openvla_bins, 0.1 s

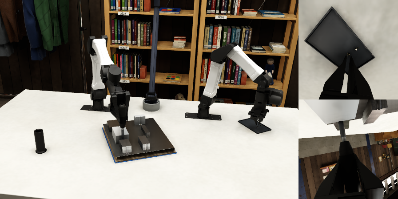R -115 89 1399, 34 73 -60, 92 -14 35, 32. L 565 121 1662, -2 92 40, 88 20 -42, 9. Camera 791, 2 -92 -40

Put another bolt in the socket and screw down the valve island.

128 128 128 128 128 128 76 127 128 128 128 140 133 32
